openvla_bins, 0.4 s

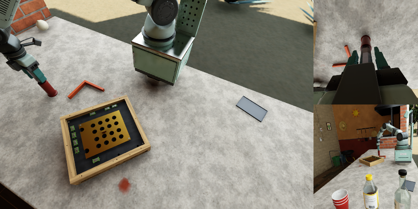R -553 -127 654, -7 55 83, -93 -34 15, 50. Camera 644, 6 -54 -84

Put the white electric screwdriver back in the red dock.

129 114 108 128 128 128 136
